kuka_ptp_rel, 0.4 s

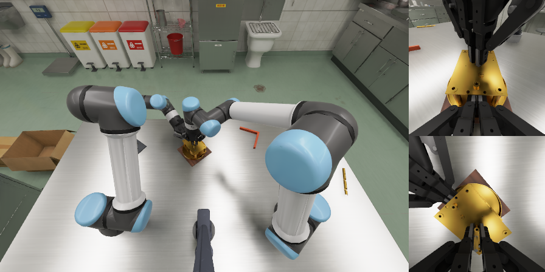R joints 39 21 101 121 90 42, 426 46 112, -1 -1 -100, -6 -100 1, 9. L joints 6 35 95 77 52 26, 481 90 68, -68 -56 -47, -64 77 1, 1. Camera -86 -1 856, 60 -1 -80, -2 -100 0

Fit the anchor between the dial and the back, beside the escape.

R: GRIP(0.0)
L: PTP_REL {A1 -0.04, A2 -0.09, A3 0.03, A4 -0.03, A5 0.02, A6 -0.19}
L: GRIP(16.2)
